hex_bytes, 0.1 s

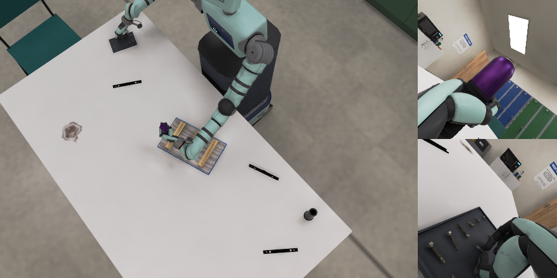R -599 1905 1343, -10 99 -6, -85 -12 -51, 1, tips 15 29 91, 15 50 92, 5 36 63. L -302 1723 726, -24 -20 95, 95 18 27, 0, tips 31 -51 88, 16 -29 65, 5 -26 63. Base. Camera 1909, -4 94 34, 100 5 0

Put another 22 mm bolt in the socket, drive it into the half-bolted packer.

8047FC800800800800FDD800800800800800800800800800800800800800800800FFF800800800800800800800800800800800800
